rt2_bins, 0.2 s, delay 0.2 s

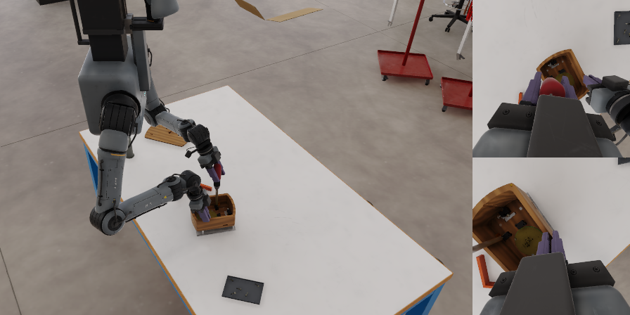R 321 -184 866, 29 -8 -95, -27 -96 0, 8. L 378 -55 984, 39 -23 -89, -51 -86 0, 39. Base. Camera 326 -1477 2277, 7 76 -64, 100 -7 3

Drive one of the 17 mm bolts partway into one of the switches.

0 128 128 128 128 128 128 231 127 128 129 128 128 128 254 128 128 128
